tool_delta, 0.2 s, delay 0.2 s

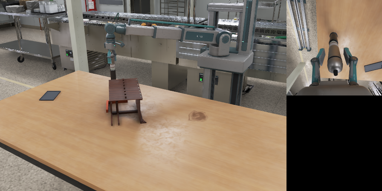R -237 585 1961, 0 100 -1, -40 -1 -92, 56. Base. Camera 763, -1 40 92, 100 3 0

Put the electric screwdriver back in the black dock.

R501502432500500500500
